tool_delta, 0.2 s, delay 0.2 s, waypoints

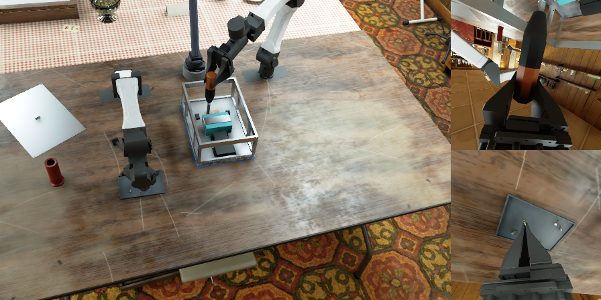R -196 1282 883, 1 100 5, 65 -5 76, 2. L 47 1101 1184, -58 32 -75, 79 0 -61, 34. Camera 2071, 7 78 63, 100 -9 0

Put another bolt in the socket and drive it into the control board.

R514524489486495526498 L500500500500500499490
